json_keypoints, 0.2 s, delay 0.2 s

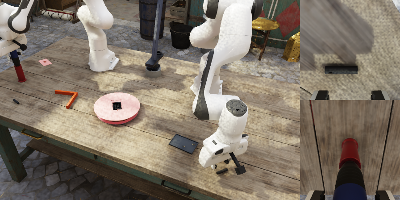R 412 -697 930, 0 1 -100, 100 0 0, 58. L 608 544 815, 0 0 -100, 74 -67 0, 49. Camera 1332 540 1603, -74 -31 -59, -40 92 2
{"right": {"points": [412.1, -698.1, 1049.6, 373.3, -696.8, 929.5, 451.5, -696.5, 929.7]}, "left": {"points": [608.0, 544.3, 934.8, 633.0, 520.8, 814.8, 582.2, 566.8, 814.8]}}

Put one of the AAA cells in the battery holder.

{"right": {"points": [412.3, -698.0, 1049.7, 373.4, -696.8, 929.6, 451.7, -696.5, 929.8]}, "left": {"points": [600.5, 548.1, 917.6, 610.1, 540.0, 797.6, 591.4, 556.9, 797.6]}}
